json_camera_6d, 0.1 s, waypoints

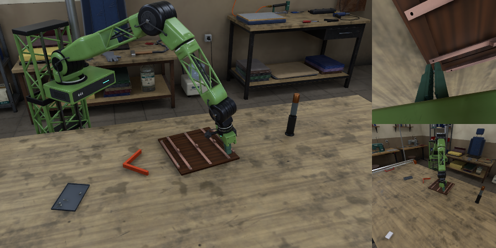R 196 136 1437, 18 81 56, -32 -49 81, 6. Base. Camera 874, -1 -87 -50
{"arm": {"position": [0.196, 0.136, 1.437], "rotation": [-0.930, 0.323, -0.174, -0.322, -0.491, 0.810], "gripper": 0.006}, "base": [0.000, 0.000, 0.000]}

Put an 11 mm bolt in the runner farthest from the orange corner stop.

{"arm": {"position": [0.193, 0.144, 1.440], "rotation": [-0.936, 0.309, -0.170, -0.311, -0.496, 0.811], "gripper": 0.001}, "base": [0.000, 0.000, 0.000]}
